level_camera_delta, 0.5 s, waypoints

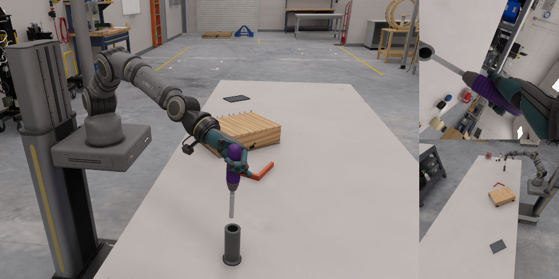R 50 345 603, 6 44 -90, 100 4 8, 0, tips 54 81 66, 18 33 75, 5 26 63. Base. Camera 607, 0 40 92, 100 1 0

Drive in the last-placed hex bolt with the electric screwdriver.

R487498526500495499500t500499500i500498492m500502491 B500500500
